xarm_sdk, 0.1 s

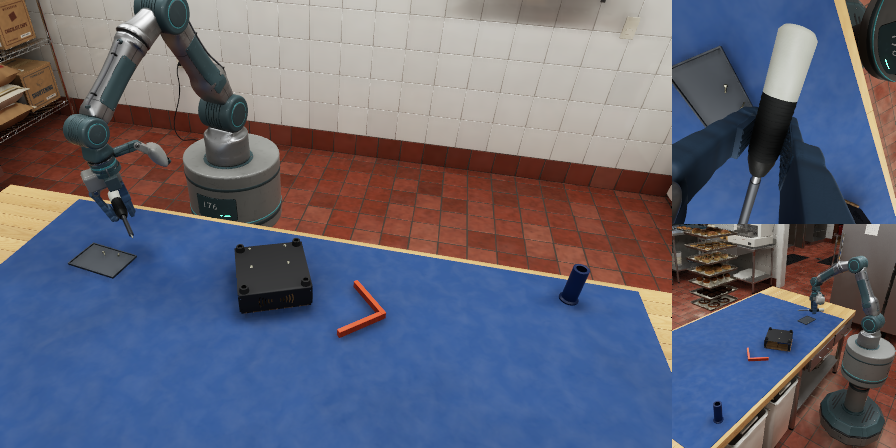R 511 -73 120, -13 12 -99, -69 70 17, 26. Base. Camera 1429 695 884, -79 -17 -59, -23 97 3
arm.set_servo_cartesian([510.8, -73.4, 120.3, 170.1, -0.4, -135.1])
arm.set_gripper_position(247)
base.move(0.0, 0.0, 0.0)

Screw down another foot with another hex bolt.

arm.set_servo_cartesian([499.8, -18.1, 118.2, 162.8, 1.9, -147.5])
arm.set_gripper_position(0)
base.move(-0.1, -0.1, 0.0)
